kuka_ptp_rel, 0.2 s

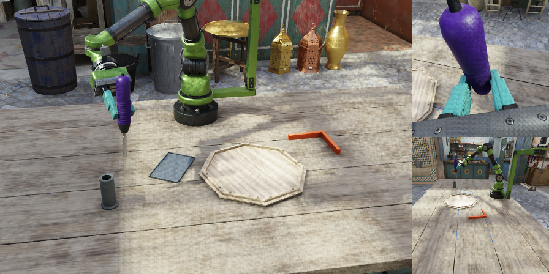R joints 16 25 -41 96 -77 -84 -87, 456 -253 1023, 79 28 -55, 37 -93 6, 33. Camera 1481 -205 1527, -86 14 -50, 16 99 1

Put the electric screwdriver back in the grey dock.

PTP_REL {A1 2.68, A2 4.06, A3 0.59, A4 -4.67, A5 2.91, A6 2.23, A7 3.65}
GRIP(0.5)
